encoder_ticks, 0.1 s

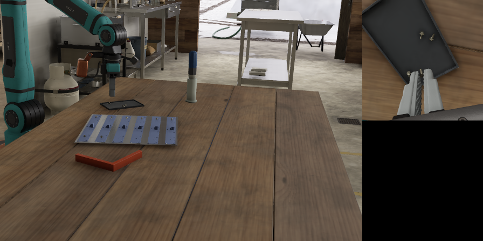R joints 31 -7 123 -1 65 138, 475 -250 54, -2 0 -100, 19 -98 -1, 6. Base. Camera 667 -2103 502, 4 96 -29, 100 -3 3
2400,1969,3445,2042,2787,3622,6,0,0,2048

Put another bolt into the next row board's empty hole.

2423,2020,3391,1984,2835,3548,0,0,0,2048
